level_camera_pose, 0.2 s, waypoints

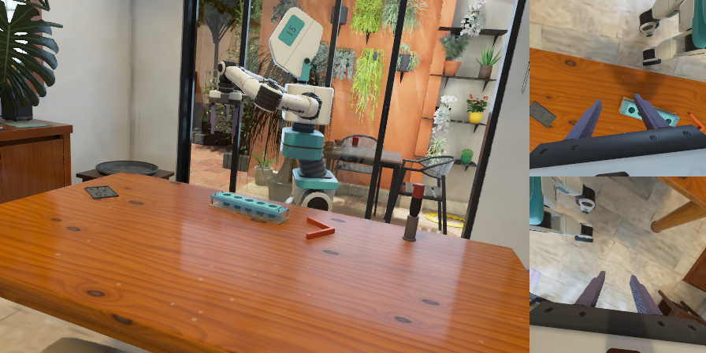R -150 221 2183, 0 100 0, -100 0 1, 58. L -155 221 1644, 0 100 0, 100 0 -1, 76. Base. Camera 500, 2 23 97, 100 -10 0
R462555796500600500400500501058 L461555661500600500600500499076 B500500500

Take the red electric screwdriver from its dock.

R461556794500600500400500500058 L461556660500600500600500499076 B534500500
